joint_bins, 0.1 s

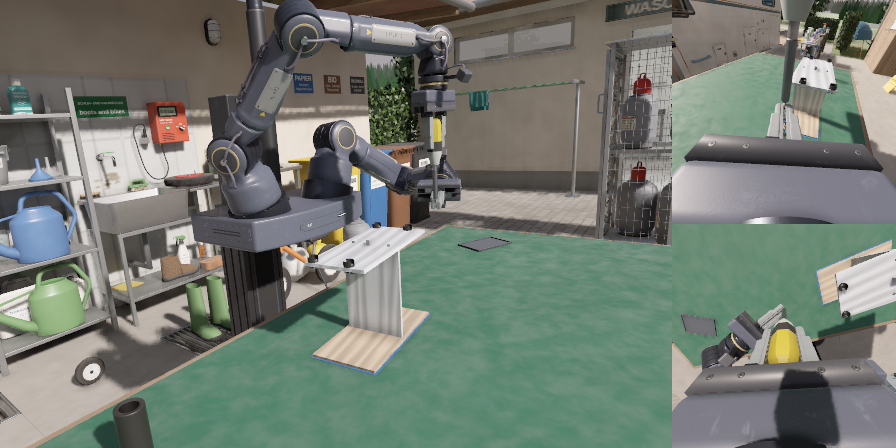R joints -22 48 32 71 -37 84 68, 466 69 371, 0 -1 -100, -18 -98 1, 33. L joints 74 101 81 114 117 -36 -57, 462 79 222, 34 -92 -19, -94 -34 0, 2. Torso joints 595. Base. Camera 929 -908 436, -61 76 -23, 79 61 -7

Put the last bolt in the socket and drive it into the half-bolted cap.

128 128 129 128 127 128 123 0 128 128 128 128 128 128 128 0 128 128 128 128
